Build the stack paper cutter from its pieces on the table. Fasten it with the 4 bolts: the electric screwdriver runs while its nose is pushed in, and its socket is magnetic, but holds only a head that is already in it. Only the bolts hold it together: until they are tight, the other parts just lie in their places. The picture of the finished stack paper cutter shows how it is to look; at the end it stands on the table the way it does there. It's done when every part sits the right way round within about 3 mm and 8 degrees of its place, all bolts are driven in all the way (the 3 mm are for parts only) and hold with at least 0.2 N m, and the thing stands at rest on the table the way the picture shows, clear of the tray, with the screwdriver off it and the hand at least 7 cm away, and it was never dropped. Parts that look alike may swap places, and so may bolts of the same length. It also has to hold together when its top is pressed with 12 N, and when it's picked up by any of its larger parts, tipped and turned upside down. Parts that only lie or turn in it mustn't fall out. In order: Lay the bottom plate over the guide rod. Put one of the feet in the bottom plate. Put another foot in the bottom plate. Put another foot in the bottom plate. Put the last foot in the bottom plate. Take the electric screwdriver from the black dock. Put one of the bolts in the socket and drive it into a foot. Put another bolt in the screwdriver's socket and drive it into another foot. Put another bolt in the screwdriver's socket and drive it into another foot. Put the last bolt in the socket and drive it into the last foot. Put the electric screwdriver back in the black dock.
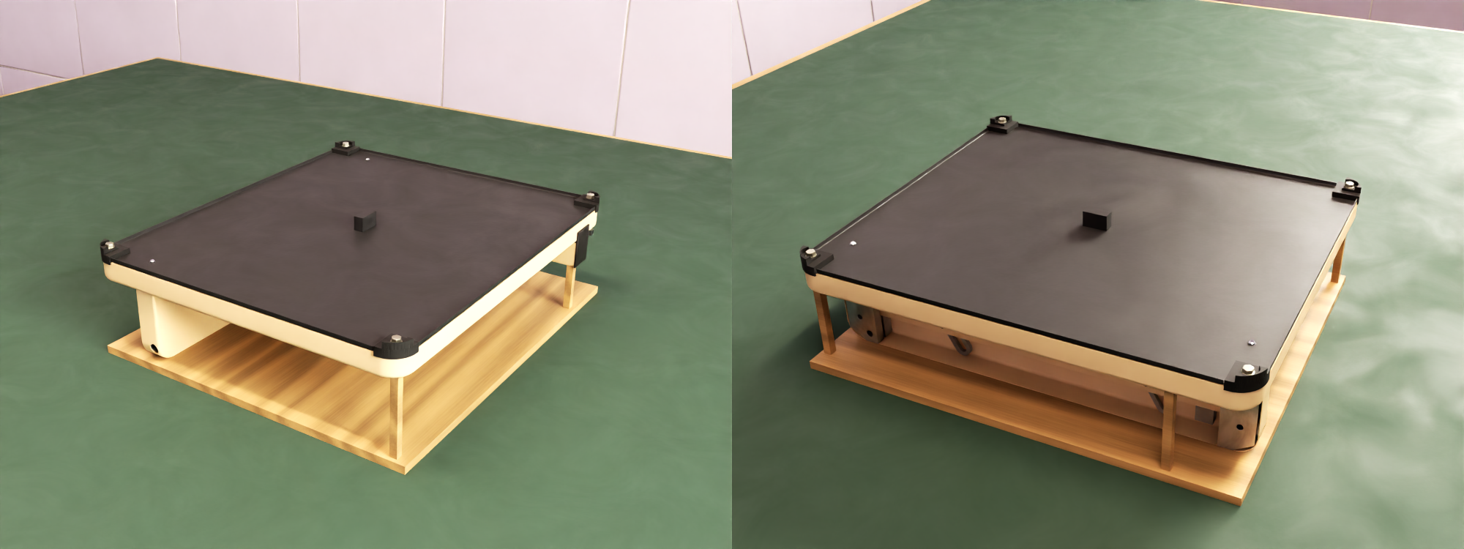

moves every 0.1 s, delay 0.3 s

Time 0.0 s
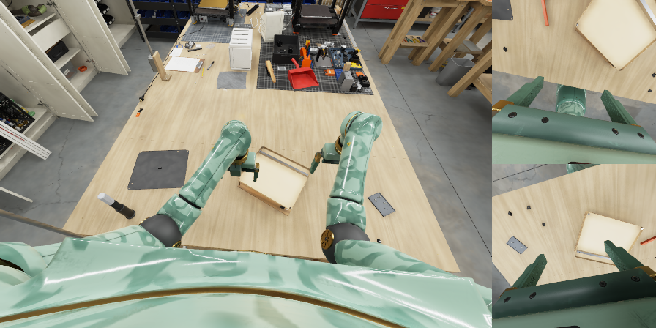C557 R573646333500600501400500509110e550605267 L493650331499600500600501490110e454607272

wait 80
Le488498508
L500499500e475495518
Le469491524
L499500500e469487526
R500499499 Le470483527
Le473481528
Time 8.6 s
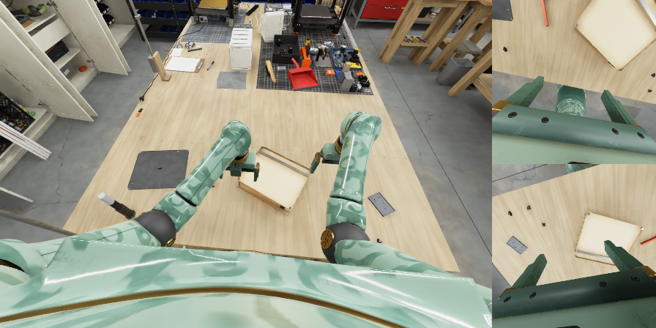C557 R573647333500600501400500509110e550605267 L493650332499600501600501490110e446606278

Le475478528
Le479475527
Le483472526
Le487476522
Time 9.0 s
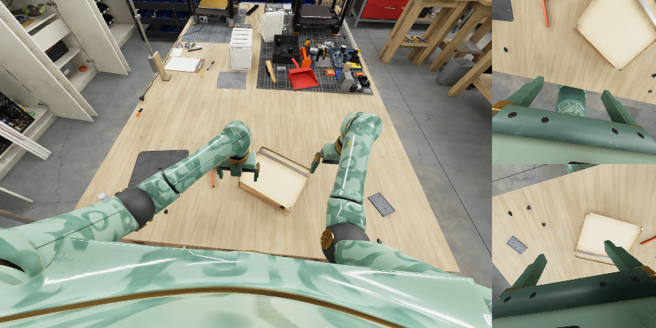C557 R573646333500600501400500509110e551605267 L494650332499600501600501490110e435598289

hold
hold
L500499499
hold
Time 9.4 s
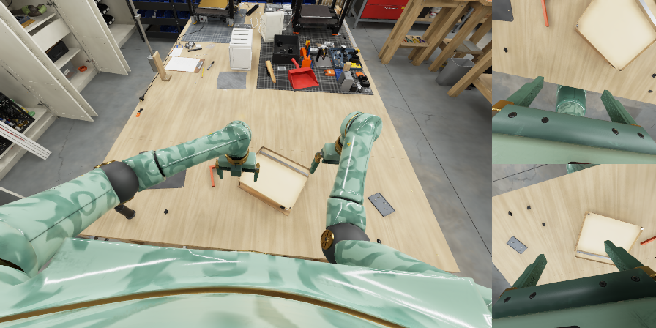C557 R573646333500600501400500509110e551605266 L493650332499600501600501490110e430589297

hold
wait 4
R500499500500499499500
R501499500499496498500
R503499500499493496500
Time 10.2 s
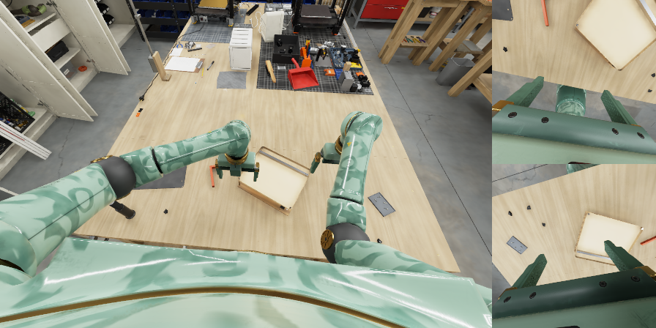C557 R573646333500600501400500509110e551605267 L493650332499600500600501490110e430589297

R504499500499491494500
R505499501498488492500
R506498501497485490500e499498501
R508496502496482488500
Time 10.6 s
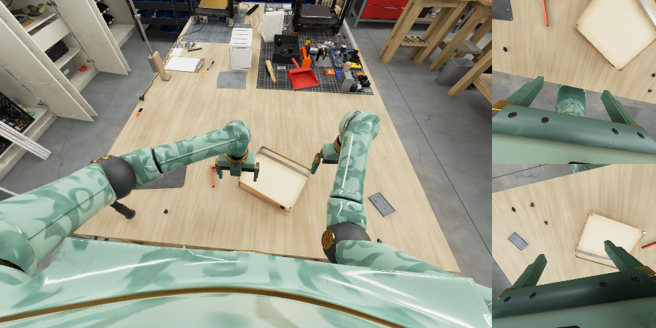C557 R574646333506600500400506500110e551605267 L493650331499600500600501490110e430589297

R509495502495479486500
R510493503493477485500
R511491504492475483500
R511488506490473481500
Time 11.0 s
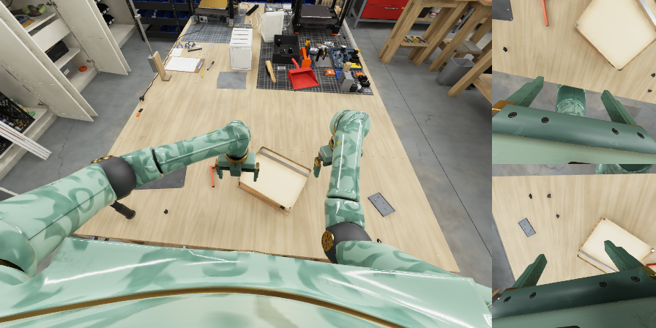C557 R578645334523597498406522474110e552605267 L493650332499600500600501490110e430589297

R511485507488471479500
R510481509485469477500
R509477510483468475500
R507473512480468473500
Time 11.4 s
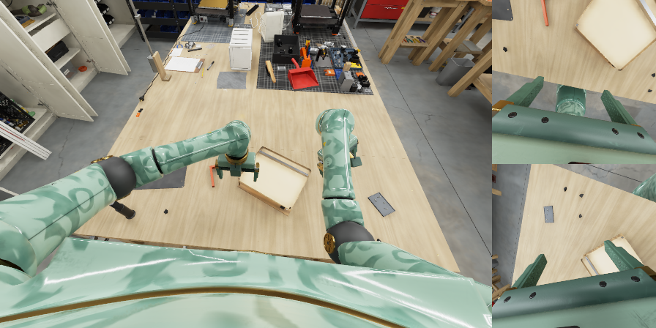C557 R583640337549587498432537437110e553605267 L493650332499600500600501490110e430589297

R504469513477468470500e501500501
R499465515475469467500
R494462516473470463500e503501500
R488456517470472458500e505501500
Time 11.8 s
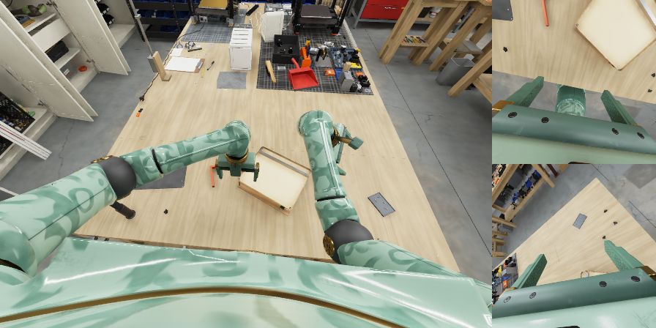C557 R586628342578562507484530406110e552604268 L493650332499600500600501490110e430589297

R485447517470476449500
R487441512479482442500
R491442505494487441500e523509486
R495449498508486445500e530511480
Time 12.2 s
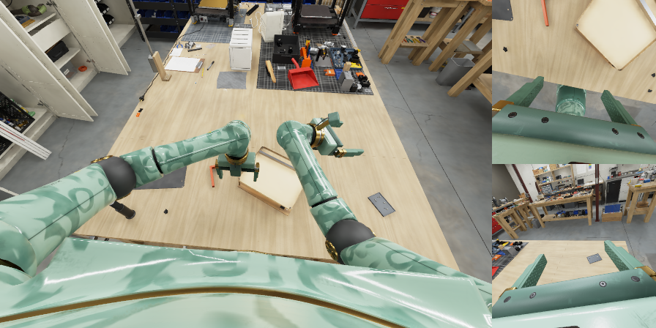C557 R582609350596514526528482406110e554605268 L493650332499600500600501490110e430589297

R492460495514479449500e534511475
R483473495512472452500e537510471
R471489495505469453500e537507471
R460504493498471454500e534504474
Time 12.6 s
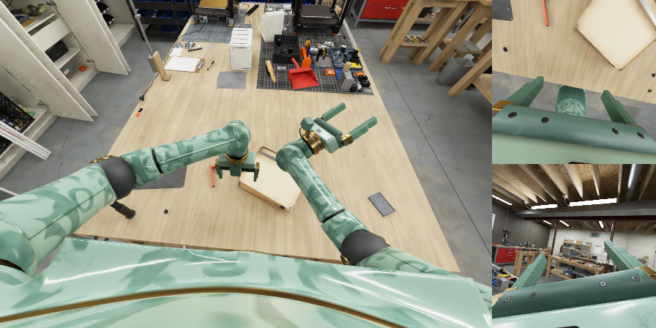C557 R577587351570442543524463410110e564609260 L493650332499600500600501490110e430589297

R452515490496475455500e530500478
R447521486497480455500e526498485
R445526482499484455500e523497489
R444531479502487453500e521495493
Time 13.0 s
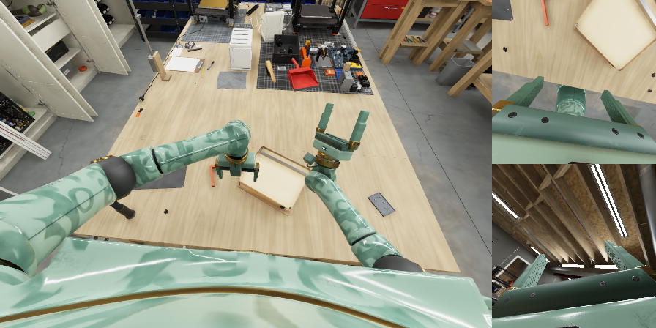C557 R560587348500418557529445422110e578611250 L493650332499600500600501490110e430589298

R444538476509491448500e521493498
R444543475522496441500
R450543476539499438500
R460540479552498441500
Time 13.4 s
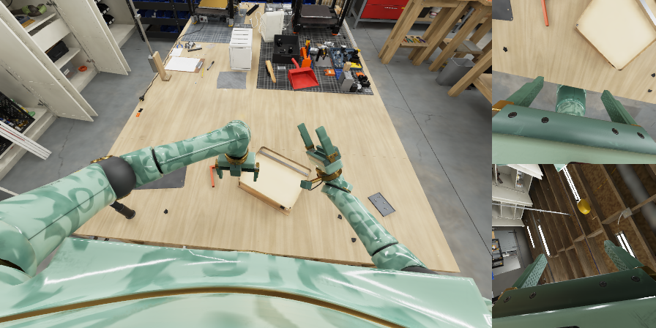C557 R536601340439439550500437422110e586609246 L493650332499600500600501490110e430589297

R473538483558495448500
R484539486561491453500
R495539488561486458500
R503537490561481463500
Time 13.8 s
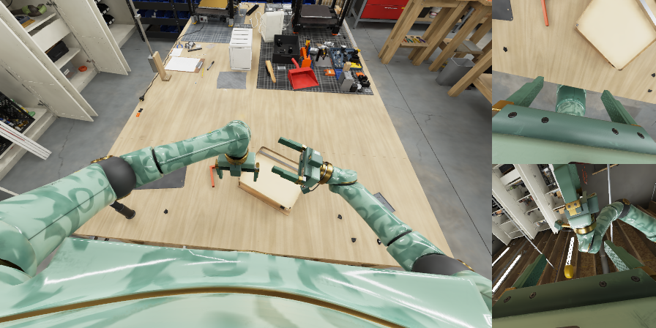C557 R519619331404484522476515404110e594604253 L493650331499600500600501490110e430589297

R508533493559476467500e515480521
R512528495556472472500
R513521496552469477500
R512516496549466481500e509480518
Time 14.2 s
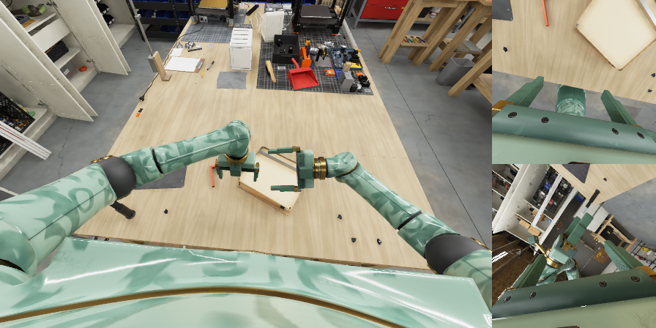C557 R519635327404529502525585454110e599597261 L493650332499600500600501490110e430589297

R512512497545464484500
R515510498541463486500
R517509499538463487500
R520508500535462488500e507479515
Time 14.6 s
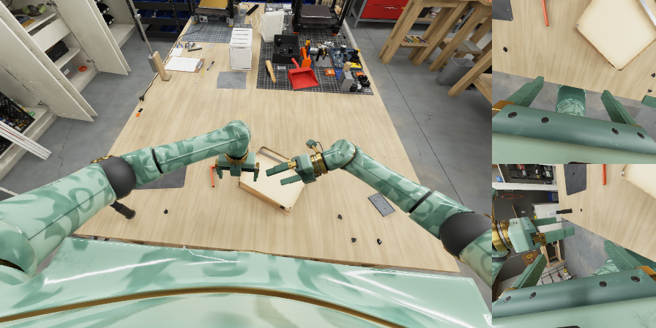C557 R524643326419558492552577538110e603589269 L493650332499600500600501490110e430589297

R521507501532461489500
R523506502530461489500
R525506503527462489500
R526504504523463489500
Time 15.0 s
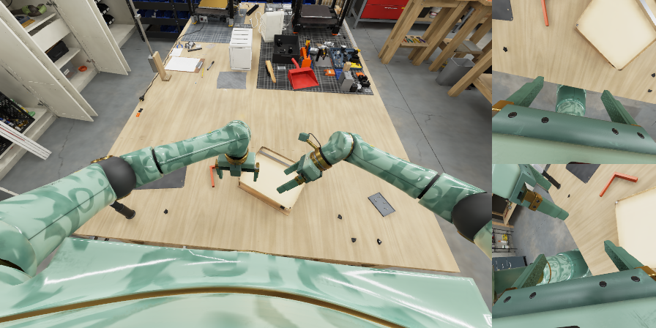C557 R532646326438577487524534591110e606581275 L493650332499600500600501490110e430589297

R527503504521463489500
R527502505519465490500
R526501505516466490500
R526500506514468490500
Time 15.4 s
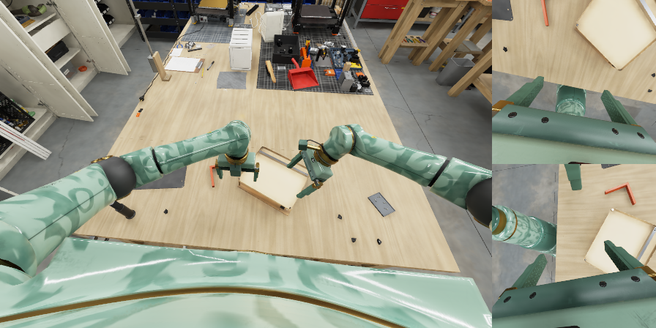C557 R543649327458590489473499596110e608574278 L493650332499600500600501490110e430589297

R525499506512470491500
R524498505510471491500
R523498505508473491500
R522497505507476492500
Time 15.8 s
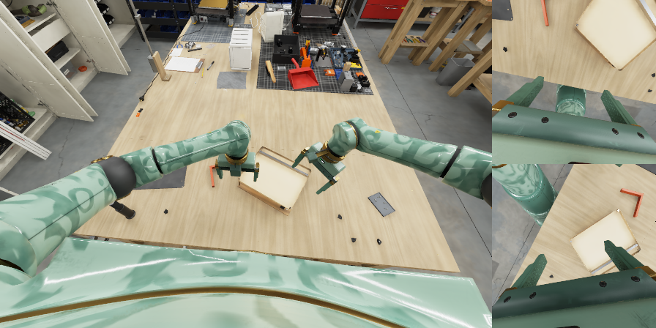C557 R554649329475597493432487572110e610568280 L493650332499600500600501490110e430589297

R520497505506478493500
R518497504505480493500
R516497503504483493500
R514496503503485494500
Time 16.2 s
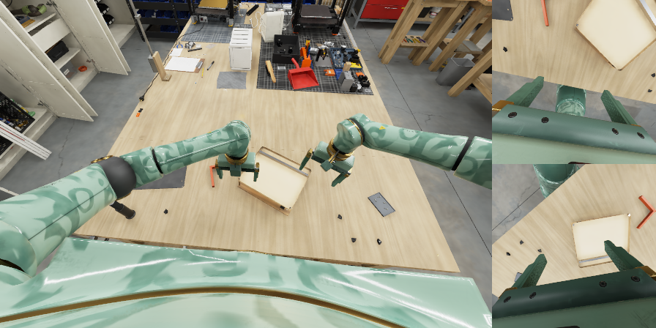C557 R564648331488599497409490541110e612563282 L493650332499600500600501490110e430589297

R512497503502487495500
R510497502501489496500
R508498501501492497500
R505498501501494498500
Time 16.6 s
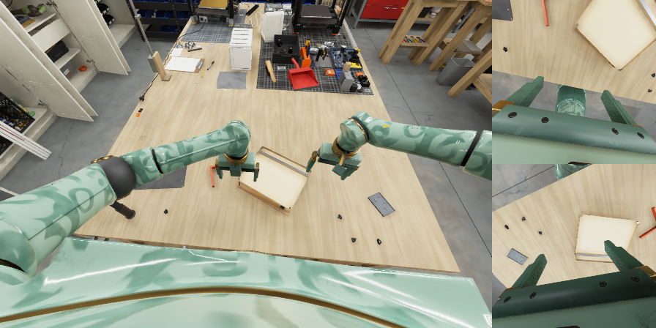C557 R571647333497600500402497518110e612560282 L493650332499600500600501490110e430589297

R503499500
R501500500500499499500
hold
hold
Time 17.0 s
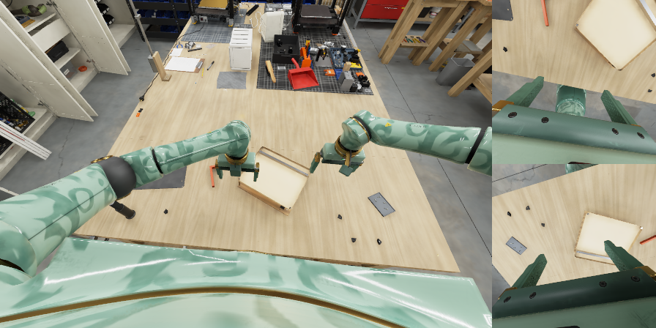C557 R573647333500600501400500509110e613558282 L493650332499600500600501490110e430589297

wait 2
R500499499
hold
R500499500
L500499500
Le497504504
hold
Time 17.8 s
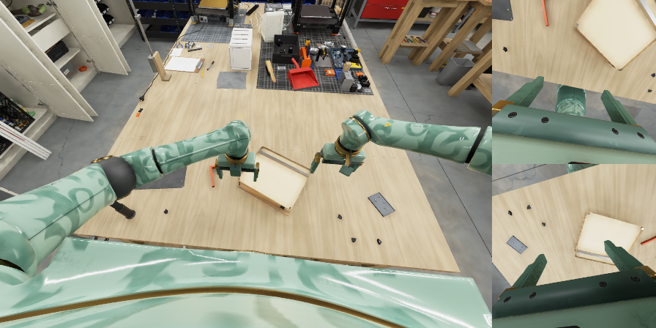C557 R573647333501600501400501509110e613558283 L493650332499600500600501490110e430589297

R500499499 Le497507505
Le497507504
Le497510504
L500498500e497508505
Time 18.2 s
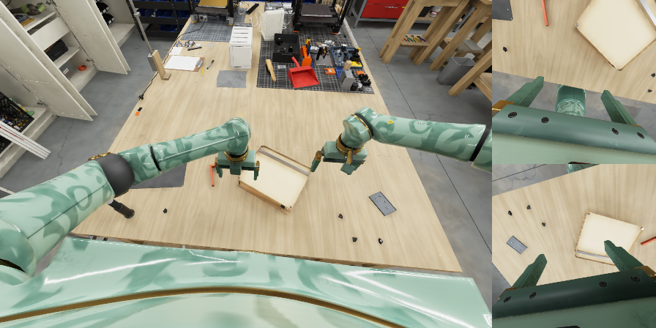C557 R573643333501600501400500509110e614556282 L493647332499600501600501490110e429587299

Le497509506
Le497510506
Le498510507
R500499500 Le498510507
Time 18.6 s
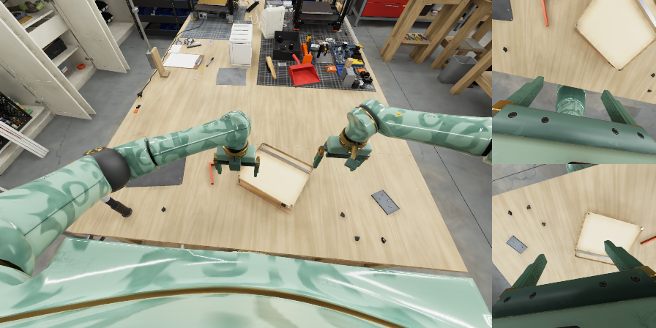C557 R573636333501600501400500509110e615553282 L493640331499600500600501490110e428585301

Le497510508
Le497510508
Le498510509
Le498509509
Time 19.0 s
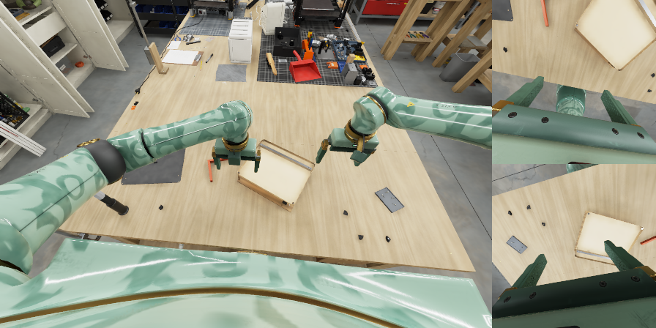C557 R573628333501600501400500509110e617548281 L493632331499600501600501491110e426581303

L500499499e498509509
Re503510499 Le498509510
Re503511499 Le498508510
Re503512499 Le498508510
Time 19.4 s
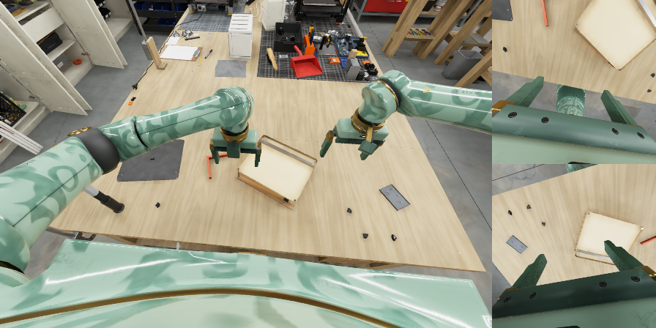C557 R573618332501600501400500509110e619543280 L493622330499600501600501490110e425575306

Re503512499 Le499507510
Re503512499 Le499507510
Re503512500 Le499506510
Re502512500 Le499506509
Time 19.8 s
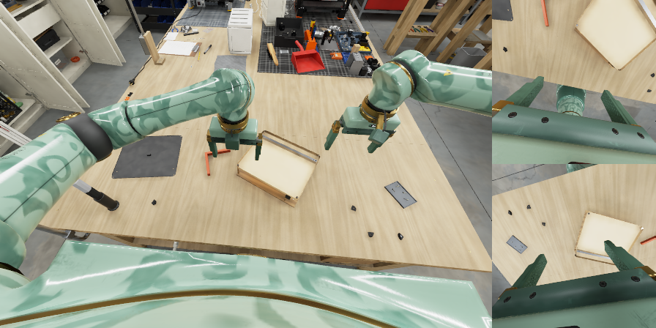C557 R573608331501600501400500509110e620538278 L493612329499600501600501490110e424569309

Re502512500
Re502511500 L500500500
Re502511500
hold
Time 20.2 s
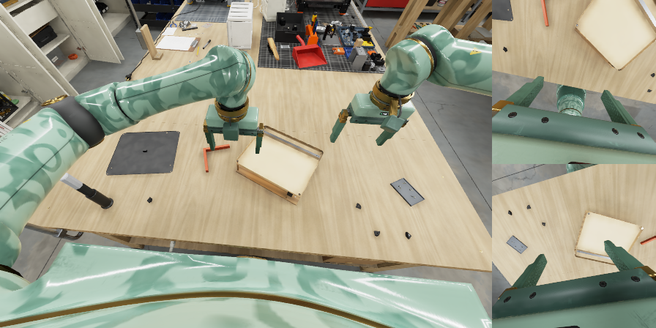C557 R573599330501600501400500509110e621533277 L493602328499600500600501490110e424561311

Re501510500 Le500503506
L500500499
R500502499e501511501 Le499504507
Le499502507
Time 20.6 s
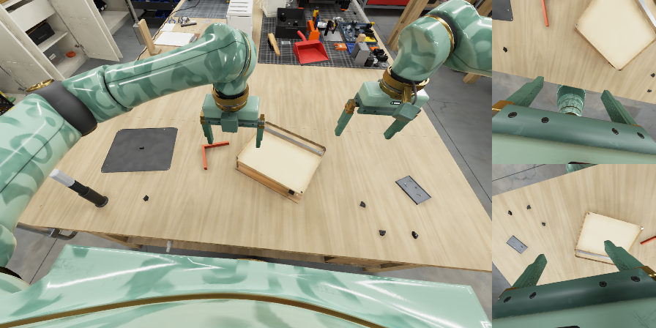C557 R573592329501600501400500509110e621530276 L493595327499600501600501490110e424556313

hold
hold
Le500502503
hold
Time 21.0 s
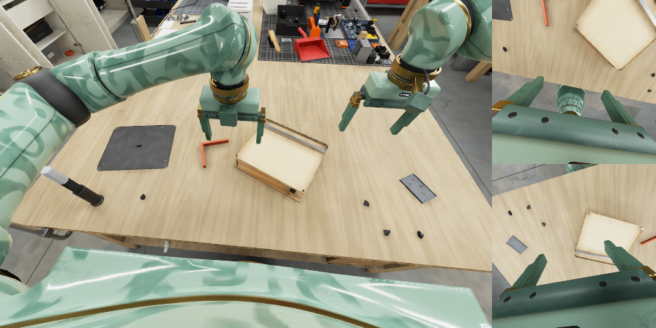C557 R573586327501600501400501509110e622528274 L493589325499600500600501491110e423550313

R500502499 L500502500
R500499501
hold
hold
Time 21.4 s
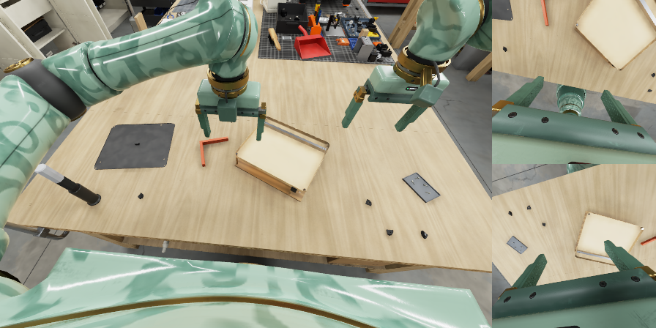C557 R573583326501600501400500509110e622527274 L493587325499600501600501490110e423549313

hold
hold
hold
hold
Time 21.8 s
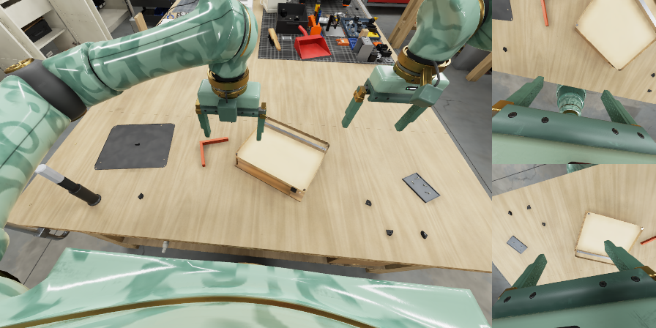C557 R573583327501600501400501509110e622527274 L493587325499600500600501490110e423549314

R500502499 L500501499e498495501
R500506500 L500506499e496489502
R500512500 L500512500e495489503
R500518500 L500517501e496494504
R500523500e502522503 L500522500e497501505
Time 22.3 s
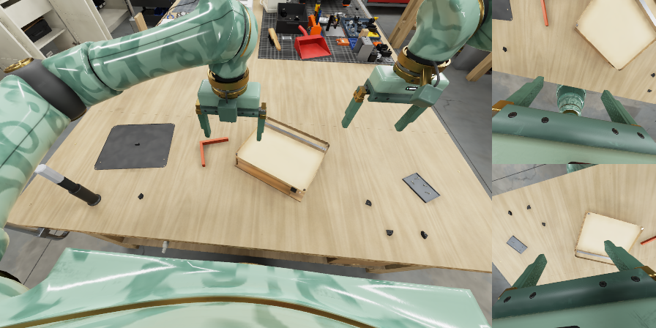C557 R573584326501600501400501509110e622528274 L493587325499600500600501490110e423546314

R500526500e502526503 L500526500e497507506
R500530500e503531504 L499530500e498513507
R500534499499500500500e504535505 L499533500499500500500e498517508
R500537499e504538505 L500536500e499520510
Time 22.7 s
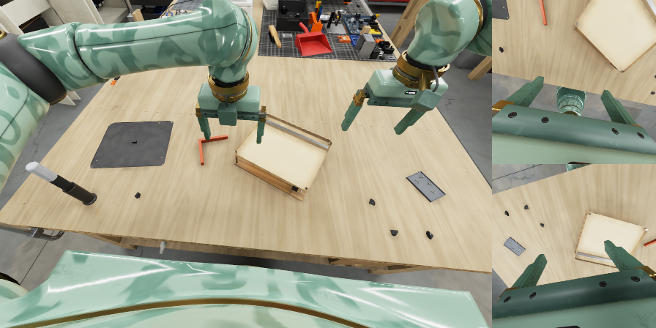C557 R573585325501600501400501509110e622529273 L493588323499600500600501490110e421539314

R500537500e505538506 L500537500e499522511
R500537500e506539506 L500536500e499523513
R500535500e507538507 L500535499e499523514
R500533499e508537508 L500533499e500521515
